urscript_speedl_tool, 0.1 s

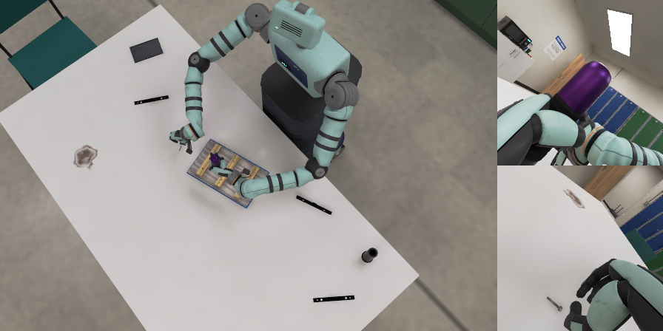R -397 1881 804, -1 100 0, -94 -1 35, 2, tips 15 29 90, 15 50 92, 6 36 63. L -215 1686 679, -25 -10 96, 96 12 26, 0, tips 31 -53 87, 16 -28 62, 5 -27 61. Base. Camera 1909, -4 94 34, 100 5 0

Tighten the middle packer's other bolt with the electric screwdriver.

speedl(in_tool([0.000, 0.000, 0.000, 0.00, 0.00, 0.00]), a=5) # right
rq_move(249) # right
set_thumb([0.000, 0.000, 0.000]) # right
set_index([0.000, 0.000, 0.000]) # right
set_middle([0.000, 0.000, 0.000]) # right
speedl(in_tool([-0.019, 0.113, 0.114, 0.26, -0.09, -0.04]), a=5) # left
rq_move(255) # left
set_thumb([0.000, 0.000, 0.000]) # left
set_index([0.000, 0.000, 0.000]) # left
set_middle([0.000, 0.000, 0.000]) # left
set_base([0.000, 0.000, 0.00])
